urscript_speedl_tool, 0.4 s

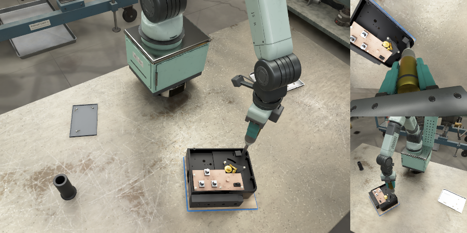R 275 597 423, 12 99 2, 57 -8 82, 33. Camera 829, 6 80 60, 100 -8 0

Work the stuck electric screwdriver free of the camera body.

speedl(in_tool([-0.001, 0.002, 0.000, 0.02, 0.00, 0.00]), a=5)
rq_move(253)
